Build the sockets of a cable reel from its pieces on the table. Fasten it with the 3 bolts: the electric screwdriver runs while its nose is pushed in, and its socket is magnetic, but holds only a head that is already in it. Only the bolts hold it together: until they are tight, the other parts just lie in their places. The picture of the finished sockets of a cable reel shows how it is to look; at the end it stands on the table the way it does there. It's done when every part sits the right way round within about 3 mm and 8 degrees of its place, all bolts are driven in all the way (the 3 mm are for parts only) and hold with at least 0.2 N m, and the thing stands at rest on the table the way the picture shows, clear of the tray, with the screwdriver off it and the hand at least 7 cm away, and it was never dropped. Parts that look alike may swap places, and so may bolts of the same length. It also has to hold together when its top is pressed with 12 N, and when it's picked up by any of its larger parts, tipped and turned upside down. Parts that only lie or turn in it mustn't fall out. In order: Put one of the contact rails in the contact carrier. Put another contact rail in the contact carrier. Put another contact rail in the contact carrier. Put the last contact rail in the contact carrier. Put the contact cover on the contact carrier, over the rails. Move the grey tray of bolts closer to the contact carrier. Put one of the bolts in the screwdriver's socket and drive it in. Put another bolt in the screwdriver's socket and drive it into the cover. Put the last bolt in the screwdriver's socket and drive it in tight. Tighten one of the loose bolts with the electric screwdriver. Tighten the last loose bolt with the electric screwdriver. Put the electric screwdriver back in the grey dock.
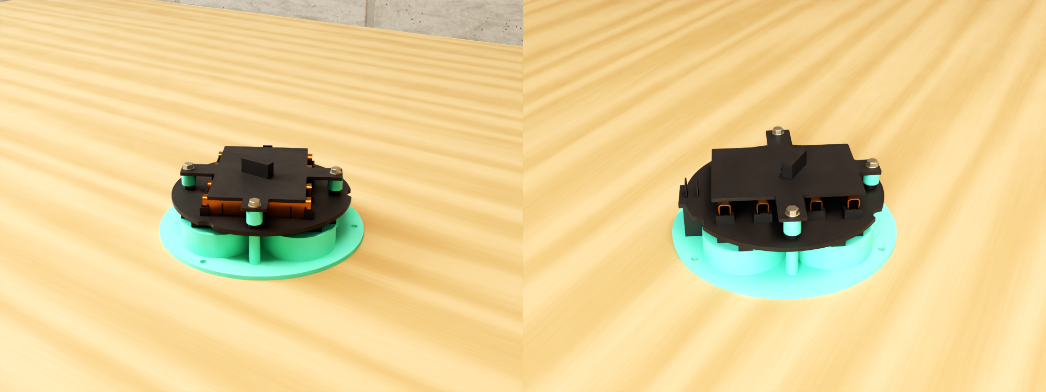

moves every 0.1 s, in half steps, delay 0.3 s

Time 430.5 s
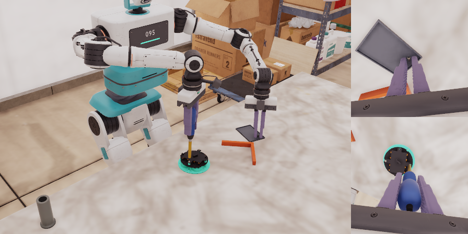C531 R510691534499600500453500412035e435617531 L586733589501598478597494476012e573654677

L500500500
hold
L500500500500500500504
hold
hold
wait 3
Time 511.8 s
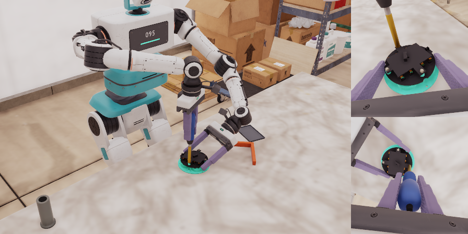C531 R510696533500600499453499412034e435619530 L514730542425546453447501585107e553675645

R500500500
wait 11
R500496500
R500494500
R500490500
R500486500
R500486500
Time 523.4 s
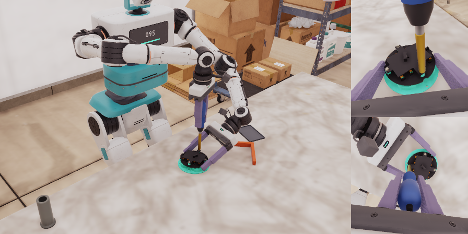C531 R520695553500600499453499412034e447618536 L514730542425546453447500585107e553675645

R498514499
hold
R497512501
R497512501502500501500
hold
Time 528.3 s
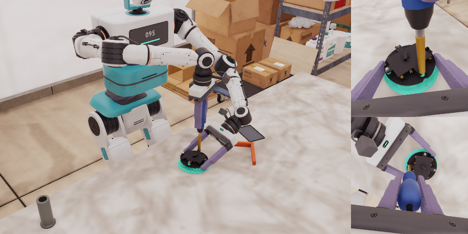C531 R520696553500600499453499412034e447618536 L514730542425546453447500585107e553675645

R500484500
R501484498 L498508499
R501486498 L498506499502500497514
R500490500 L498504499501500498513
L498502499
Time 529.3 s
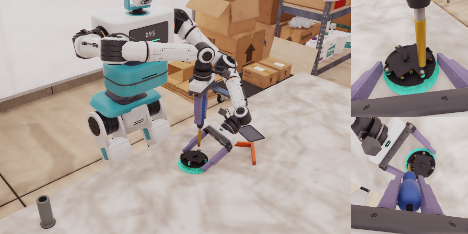C531 R520691553499600499453499412034e447616537 L514730542425547453447500585120e553675645

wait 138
R495494497500504500500 L500500500500500500505
R487486490500512500500 L498500499
R471476478500522500500
R451466466500534500500
R434464454500544500500e429472478 L502498501500500500497
R424472448502550501500 L505494503
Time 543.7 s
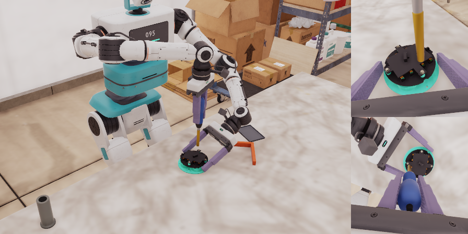C531 R518689551499600499447499415034e445615536 L514730542425547453447500585120e553675645

R419482444502554501500 L510488506
R416488442499554502500 L516482512500500500507
R414488441499554502500 L523472516
R416486442501554503500 L528460519
R417486443502554501500e419498498 L532450521
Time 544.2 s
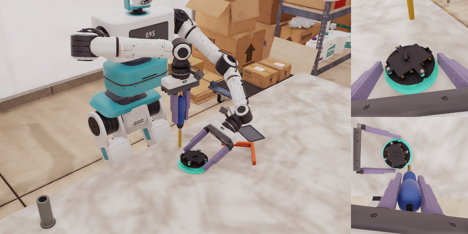C531 R498683537500600500415500447034e425610530 L515729543425547453447500585122e554675646

R417490441500552500500 L535444523
R414488437499552502500 L537440524
R414488434501554503500 L537438524
R415488435499554502500 L537440524e525466524
R417488441499552502500 L536444522
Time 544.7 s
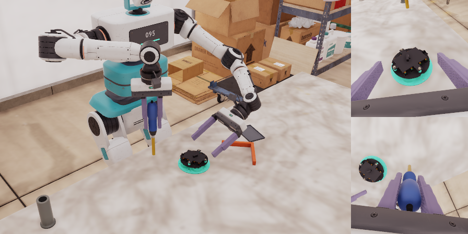C531 R474680521500600500400500496034e401611528 L524716548425547453447501585122e561669653

R416488445499552502500 L528454519
R415490444500554500500 L521470512
R416492442500554500500e450514517 L512482507
R418490442499554502500
R417490441499552502500
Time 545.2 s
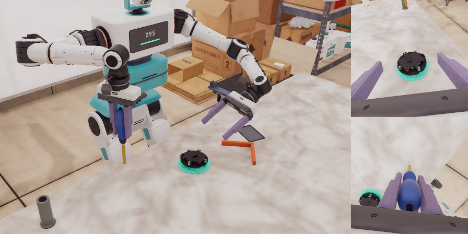C531 R453677506499600501409499541034e382616531 L533702554425547453447500585122e567661659

R417490441499552502500
R415488440499554502500 L499500502
R415488440499554502500
R415488440500554500500
R414488437500554500500
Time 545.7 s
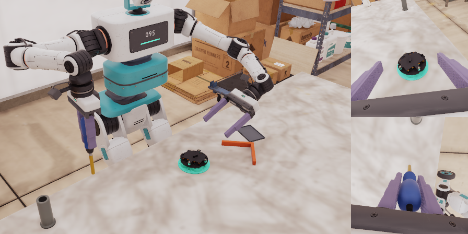C531 R430675490500600501442499581034e371621536 L534700555425547453447500585122e568660660

R418490439499552502500e504490500
R422490444498548503500
R436488452498540503500
R455492466499528502500
R477494479497516501500
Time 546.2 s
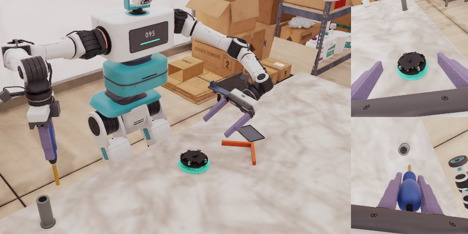C531 R406672474501600502490498599034e369622537 L534700555425547453447500585122e568661660

R495496490497506501500
hold
hold
R500498500
L500500500
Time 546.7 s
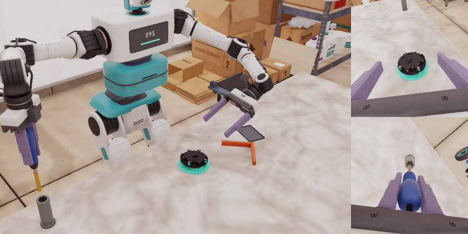C531 R395671465500600501514499599034e371620535 L534700555425547453447500585122e568661660

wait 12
R502502501
R502508501
R501522503
R501534503
R500546500
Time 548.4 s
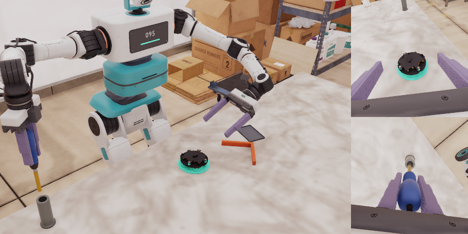C531 R395671465500600501514499599034e371620535 L534700555425547453447500585122e568661660

R504556498
R504564500
R502568501
R499564502
R499560502
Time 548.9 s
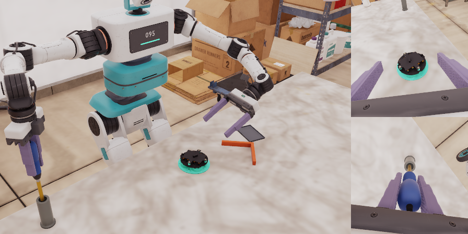C531 R396682465500600501514499599034e370624536 L534700555425547453447500585122e568661660

R499550502
R499538502
R499522502
R499512502
R500504500
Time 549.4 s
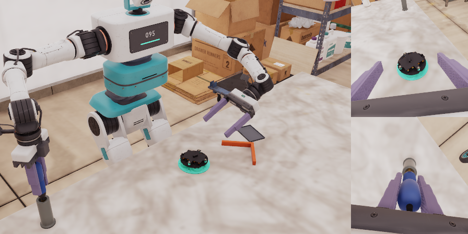C531 R396700466500600501514499599034e368629536 L534700555425547453447500585122e568661660

R500502500500500500527
hold
hold
hold
hold
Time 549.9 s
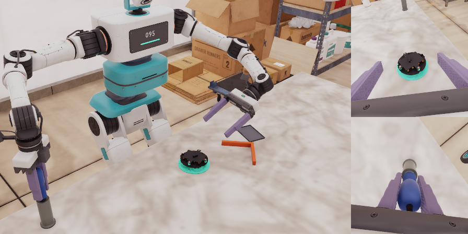C531 R396704466500600501514499599034e368630536 L534700555425547453447500585122e568661660

hold
hold
hold
hold
hold
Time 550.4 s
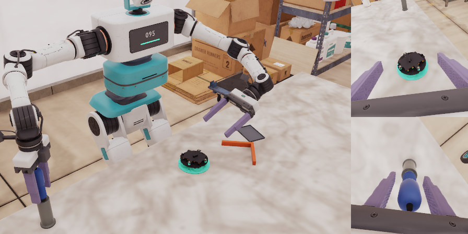C531 R396704466500600501514499599061e368630536 L534700555425547453447500585122e568661660

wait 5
R500492500
R500482500
R500464500
R498448499
R500434500
R503424499
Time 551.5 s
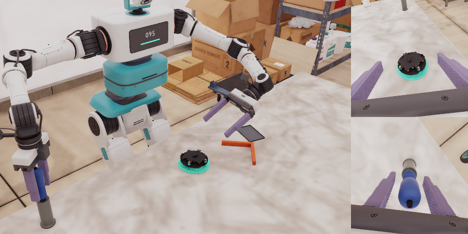C531 R396701466500600501514499599061e368629536 L534700555425547453447500585122e568661660

R501424498
R498428499
R497442498
R498460499
R500480500
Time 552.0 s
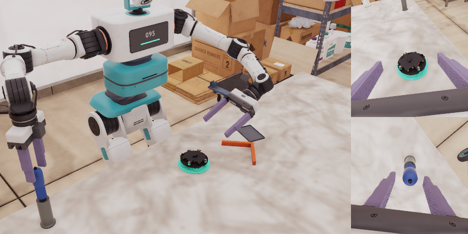C531 R396684466501600500514499599061e369626536 L534700555425547453447500585122e568661660

hold
hold
R500500500
hold
hold
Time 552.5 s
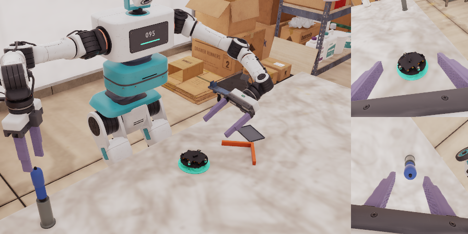C531 R396674465500600501514499599061e371623535 L534700555425547453447500585122e568661660

hold
hold
hold
hold
hold
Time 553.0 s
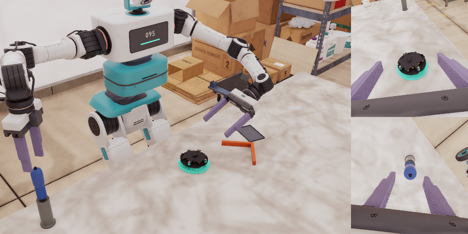C531 R395674465500600501514499599061e371623535 L534700555425547453447500585122e568661660

hold
hold
hold
hold
hold
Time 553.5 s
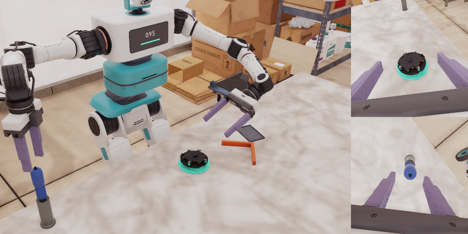C531 R396674465500600501514499599061e371623535 L534700555425547453447500585122e568661660

done
